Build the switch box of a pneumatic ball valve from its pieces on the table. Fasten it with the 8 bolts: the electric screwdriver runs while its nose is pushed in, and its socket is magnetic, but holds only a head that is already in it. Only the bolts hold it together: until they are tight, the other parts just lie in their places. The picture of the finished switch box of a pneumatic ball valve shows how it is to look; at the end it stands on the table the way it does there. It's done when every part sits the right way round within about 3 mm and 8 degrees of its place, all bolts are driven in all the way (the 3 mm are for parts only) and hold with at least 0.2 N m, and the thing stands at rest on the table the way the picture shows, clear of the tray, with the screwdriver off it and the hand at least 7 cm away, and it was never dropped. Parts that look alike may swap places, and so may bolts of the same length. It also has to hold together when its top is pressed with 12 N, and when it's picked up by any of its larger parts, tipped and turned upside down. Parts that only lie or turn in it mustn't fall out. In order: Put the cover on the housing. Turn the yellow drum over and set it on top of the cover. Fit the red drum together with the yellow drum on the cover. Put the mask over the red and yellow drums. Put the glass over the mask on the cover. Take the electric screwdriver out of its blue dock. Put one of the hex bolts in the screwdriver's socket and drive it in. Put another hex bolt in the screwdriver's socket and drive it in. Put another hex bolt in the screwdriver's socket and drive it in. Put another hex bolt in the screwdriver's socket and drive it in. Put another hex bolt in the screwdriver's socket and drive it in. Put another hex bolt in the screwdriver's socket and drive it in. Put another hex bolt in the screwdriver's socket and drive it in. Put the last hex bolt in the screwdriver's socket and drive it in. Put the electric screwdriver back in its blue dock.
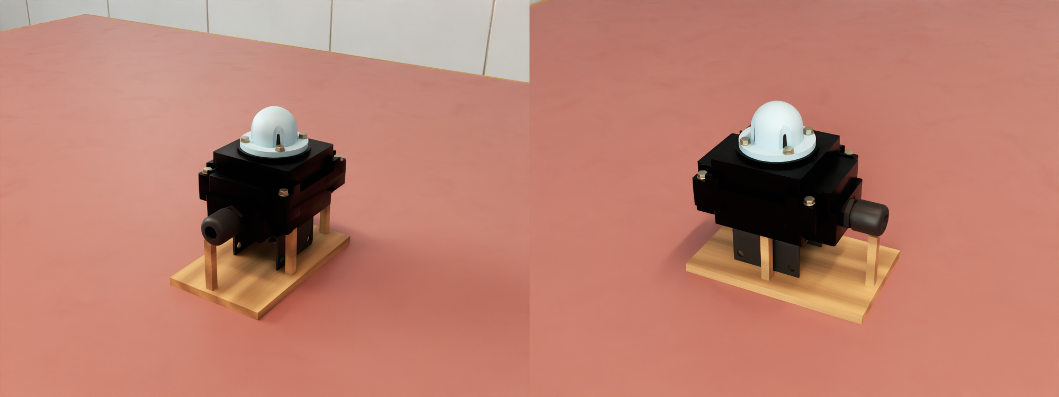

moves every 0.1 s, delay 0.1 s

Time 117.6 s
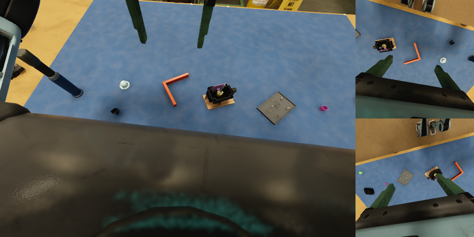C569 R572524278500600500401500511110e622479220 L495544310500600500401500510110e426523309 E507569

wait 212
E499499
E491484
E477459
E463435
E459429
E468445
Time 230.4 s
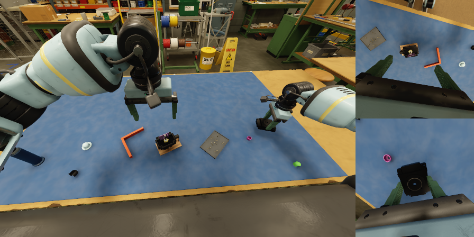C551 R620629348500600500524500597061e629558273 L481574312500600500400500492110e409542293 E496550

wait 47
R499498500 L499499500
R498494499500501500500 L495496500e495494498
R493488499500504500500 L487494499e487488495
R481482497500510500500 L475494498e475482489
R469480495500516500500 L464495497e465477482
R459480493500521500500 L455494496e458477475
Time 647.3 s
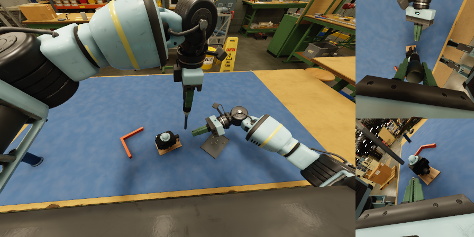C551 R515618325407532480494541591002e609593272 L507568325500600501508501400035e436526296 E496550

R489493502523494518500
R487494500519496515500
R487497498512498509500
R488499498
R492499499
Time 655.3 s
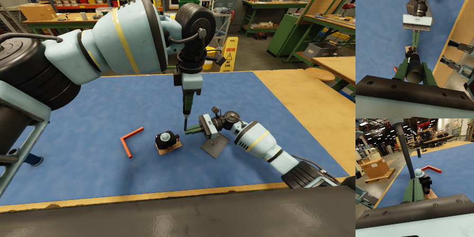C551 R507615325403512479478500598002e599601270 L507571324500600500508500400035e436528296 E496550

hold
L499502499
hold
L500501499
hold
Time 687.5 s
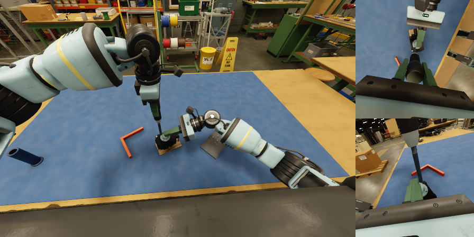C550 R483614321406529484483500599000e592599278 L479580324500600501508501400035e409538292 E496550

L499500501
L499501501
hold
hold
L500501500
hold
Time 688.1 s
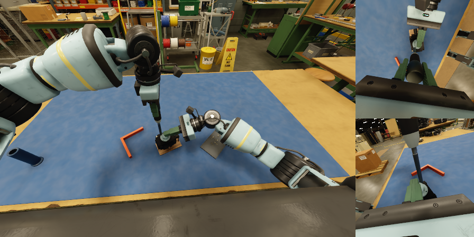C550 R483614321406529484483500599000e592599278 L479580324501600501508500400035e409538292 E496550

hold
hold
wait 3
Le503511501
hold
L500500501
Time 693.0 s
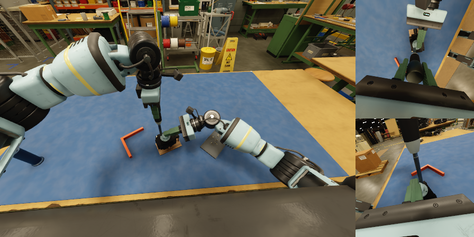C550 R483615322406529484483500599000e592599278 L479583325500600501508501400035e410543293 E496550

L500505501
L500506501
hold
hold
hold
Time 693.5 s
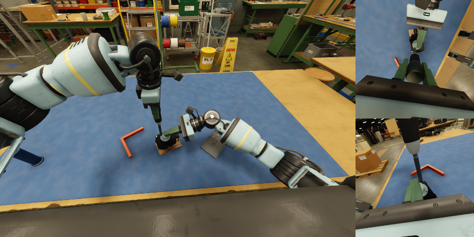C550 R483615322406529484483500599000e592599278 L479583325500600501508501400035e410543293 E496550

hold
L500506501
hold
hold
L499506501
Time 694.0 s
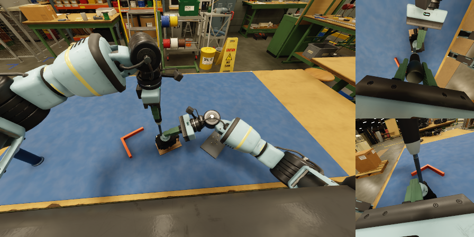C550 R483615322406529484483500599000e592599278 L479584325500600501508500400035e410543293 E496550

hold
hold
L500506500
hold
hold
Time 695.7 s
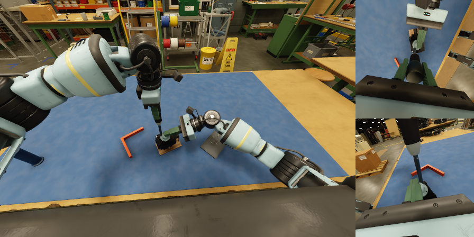C550 R483615322406529484483500599000e592599278 L479584325500600501508501400035e410543293 E496550

hold
hold
hold
hold
hold
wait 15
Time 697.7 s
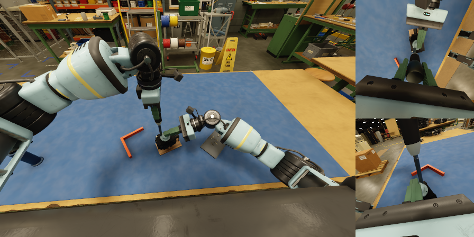C550 R483614321406529484483500599000e592599278 L479584325500600501508501400035e411547293 E496550

hold
hold
hold
hold
hold
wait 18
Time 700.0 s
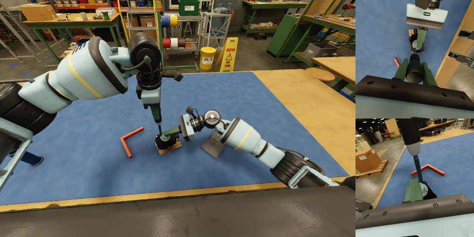C550 R483614321406529484483500599000e592599278 L479584325500600501508501400035e411547293 E496550

hold
hold
hold
hold
hold
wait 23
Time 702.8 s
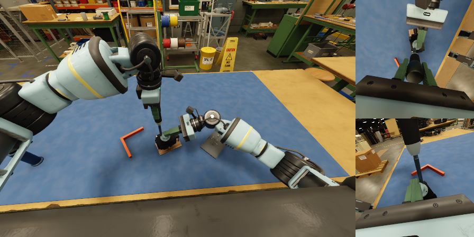C550 R483614321406529484483500599000e592599278 L479584325500600501508501400035e411547293 E496550

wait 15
L500504501
L500502500e498494500
L500499500
L499495501e498488499
R501501501 L499490501e498482499
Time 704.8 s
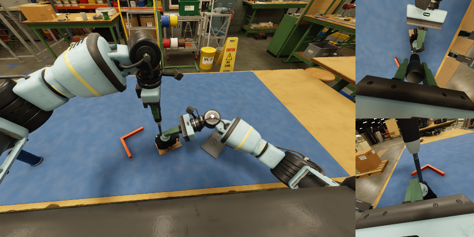C550 R483614321406529484483500599000e592599278 L479582324500600501508501400035e410545293 E496550

R504497501500500497514 L499484501e499477499
R513493501498501494509 L500482499
R522490502496503491500 L501480500
R532497502493505484500 L501485500e502488500
R541505502490507478500 L501491500
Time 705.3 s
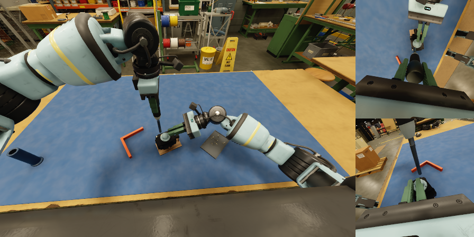C551 R490611322409539485486506599008e597595279 L479574324500600500508500400035e410536292 E496550

R544510502489508475500 L500496500e500493499
R543511502490510474500
R542513502491511474500
R543515502491512475500
R543514503493514475500
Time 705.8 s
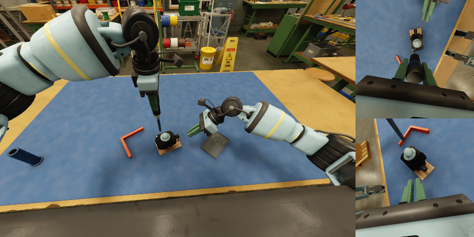C551 R514617323434575489512525596008e610579282 L479573324500600500508500400035e410533292 E496550

R543515502494514475500
R542515502495515475500
R542515502497516475500
R542516502499516476500
R541518502500516477500
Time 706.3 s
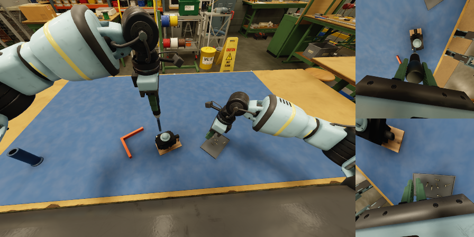C551 R537625324473596496550518585008e615571282 L479573324500600501508500400035e410533292 E496550

R535519501501514480500
R527519501501511484500
R515516501501506491500
R505512500
hold
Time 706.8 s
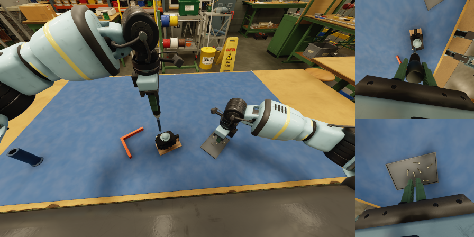C551 R552635325500600500568500573008e615570282 L479573324500600500508500400035e410533292 E496550

R500502500
hold
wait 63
R500501499
R500503499
R500508500499501500500
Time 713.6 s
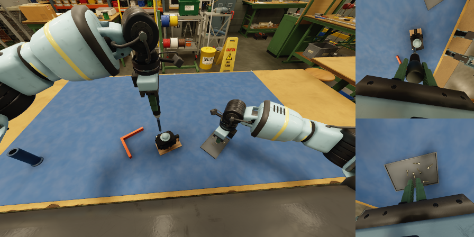C551 R552636325500600500568500573008e615571282 L479573324500600500508500400035e410533292 E496550

R500513500500502500500
R499514499
R500513500
R500511500
R500508500
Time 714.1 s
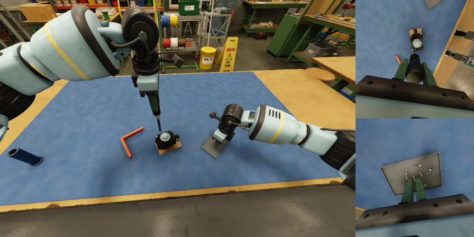C551 R552642325500600500569500572008e614574281 L479573324500600500508500400035e410533292 E496550

R500505500
R500504500
hold
hold
R500501500500500500492
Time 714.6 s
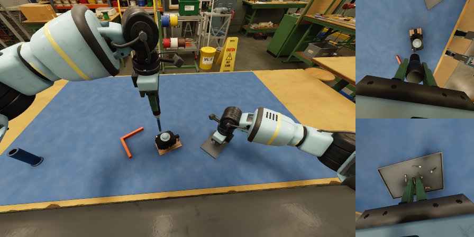C551 R552645325500600500569500572008e614575281 L479573324500600500508500400035e410533292 E496550

hold
hold
hold
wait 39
R500498499 L502498500
R500493499e501494503 L505494500
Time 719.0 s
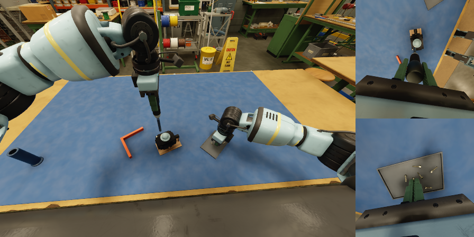C551 R552645325500600500569500572002e614575281 L479573324500600500508500400035e410533292 E496550

R498486501499498503500 L514490500
R492479501498495508500 L525487499e523488505
R485478500498490515500 L537486499e533478504
R479481500498485522500 L546487500
R476484501498483526500 L547490500
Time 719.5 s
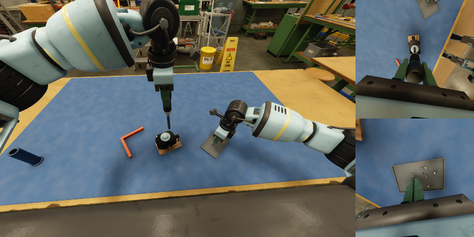C551 R547636326484599497560512579002e616572281 L492568325500600500508500400035e420529294 E496550

R474487499499483528500 L541499499
R474485501502484528500 L528502499
R474485500504485529500 L513507499
R474485500505485529500 L502508500
R474485500507486529500
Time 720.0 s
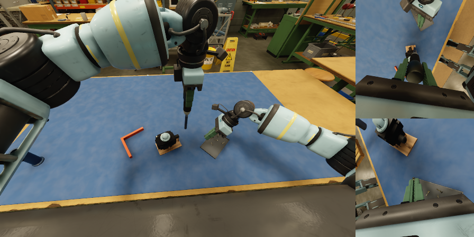C551 R533628326439578486520532593002e618576277 L507569325500600501508501400035e437527296 E496550

R474485500508488529500
R474485500509490530500
R474484501510491530500
R474484501511492530500
R475486500511494527500
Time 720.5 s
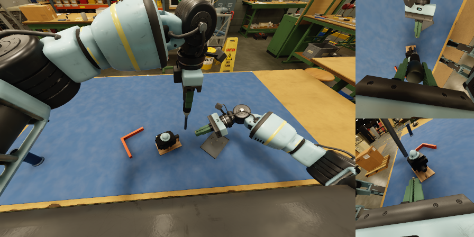C551 R518619326409537480485517597002e612588274 L507569325500600501508501400035e436527296 E496550

R475489498509497523500
R479493497506499515500
R484497497503499507500
R490498498
L500500500
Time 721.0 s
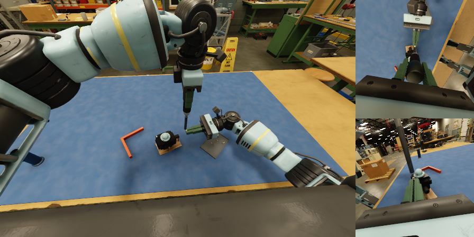C551 R508615325403511478478500598002e602599272 L507569325500600501508501400035e436527296 E496550

R499500499
hold
R500500500
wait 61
L500501500
L501504499
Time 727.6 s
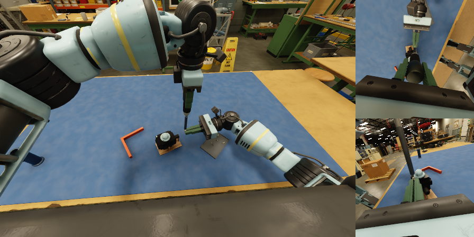C551 R507615325403512478478500598002e601599272 L507569325500600501508501400035e436527296 E496550

L501505499
L500505500
L500504500
L500502500
L500501500
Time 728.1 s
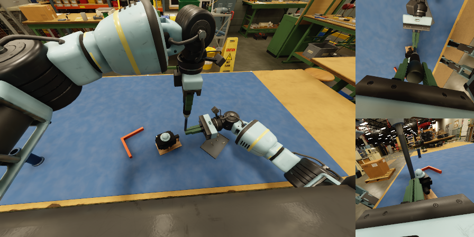C551 R507615325403512478478500598002e601599272 L507572325500600501508500400035e436529296 E496550

L501502500
hold
L500501501
L499501501
L498501500
L499501499500500500500
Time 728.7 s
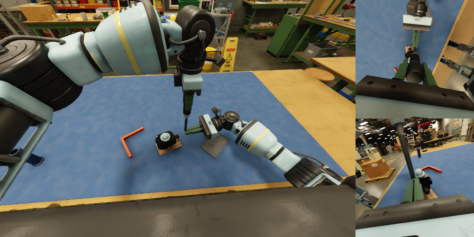C551 R507615325403512478478500598002e601599272 L507572325500600500508500400035e436529296 E496550

hold
L501501499
hold
L500502500
L500504500
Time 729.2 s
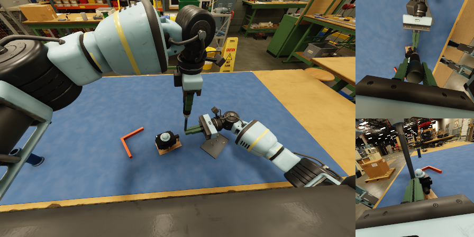C551 R507615325403512478478500598002e601599272 L507572325500600500508500400035e436529296 E496550

L500506500
L500507500
L501507500
L501506500
hold
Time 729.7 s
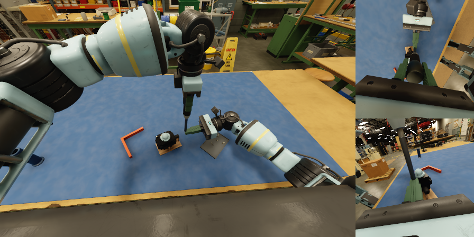C551 R507616325403512479478500598000e601599272 L507574325500600500508500400035e436530296 E496550

L501504500
hold
L500503500
L500499499
L500497499
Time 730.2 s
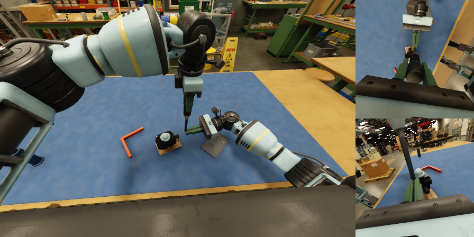C551 R507616325403512478478500598002e601599272 L508574325500600500509500400035e437530296 E496550

hold
hold
hold
hold
hold
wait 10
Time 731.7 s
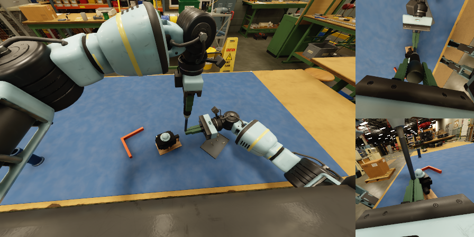C551 R507615325403512478478500598001e601599272 L508573325500600500508500400035e437529296 E496550

hold
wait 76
R500499500500500501514
R500499500500500500511
hold
hold
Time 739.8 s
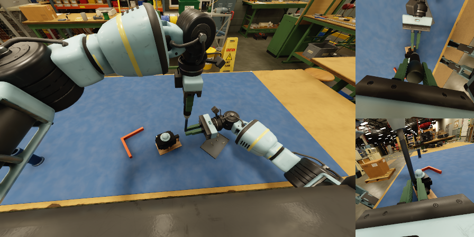C551 R507615325403512478478500598012e601599272 L508574325500600500508500400035e437530296 E496550

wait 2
L499498500
L497496499
R500500500500500500488 L494494498
R501499500 L483494497
R503498501500499500500 L468495495e467496497
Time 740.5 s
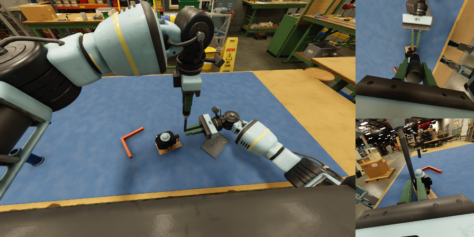C551 R507615325403512478478500598010e601599272 L506573325500600500508500400035e435529296 E496550

R497496503501494498500 L460500495
R486494505502488495500 L461507494
R475493507503482493500 L474511496
R469494507504478492500 L489511499
R466495506504476492500 L499508500
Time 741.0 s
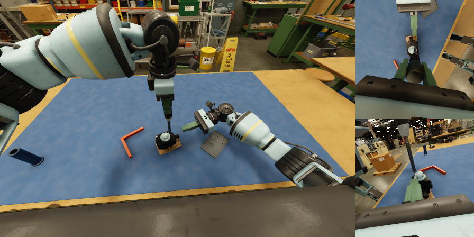C551 R502612327409518463462499592000e593595282 L489574322501600500508500400035e418530294 E496550

R464497503504477492500 L501505500
R469500497503483494500
R479503492502493497500
R488505491501499499500
R492505491 L501499499
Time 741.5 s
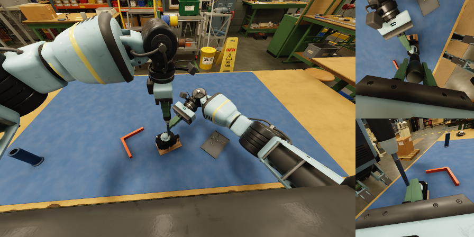C551 R486612327429530437433500575000e565583296 L489577322500600500508500400035e418532294 E496550

R493504494
R495502497
R497501498
R500503499
R500505500
